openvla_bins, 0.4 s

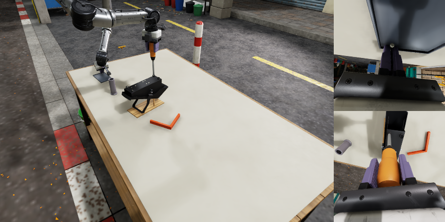R -81 -351 1187, 0 79 61, 89 28 -36, 37. L -522 -322 1683, -28 41 87, -84 33 -43, 2. Base. Camera 788, 0 -80 -61

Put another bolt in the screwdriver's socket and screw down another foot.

127 128 129 128 128 128 0 135 117 112 120 127 119 0 128 128 128
